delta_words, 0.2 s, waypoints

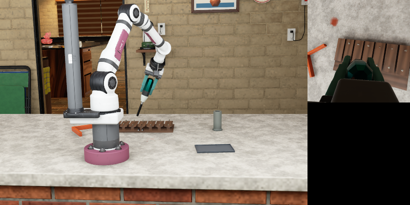R -42 297 1925, -34 85 41, 93 36 1, 33. Camera 487, 0 18 98, 100 2 0

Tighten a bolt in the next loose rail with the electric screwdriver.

R right 41 up 31 near 4 tipnear 1 cw 5 tipright 2 close 33
